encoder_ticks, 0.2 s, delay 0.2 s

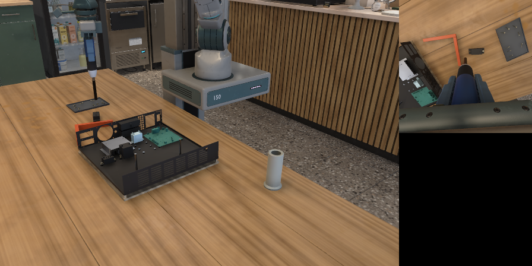R joints 51 35 -71 108 37 65 -27, -47 -444 1009, 0 -1 -100, -94 33 -1, 33. Torso joints 500. Base. Camera 1146 -868 1304, -72 54 -43, 59 80 0
2628,2445,1238,3277,2470,2785,1741,33,500,0,0,2048

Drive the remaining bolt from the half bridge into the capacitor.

2716,2514,1256,3311,2559,2741,1794,23,500,0,0,2048
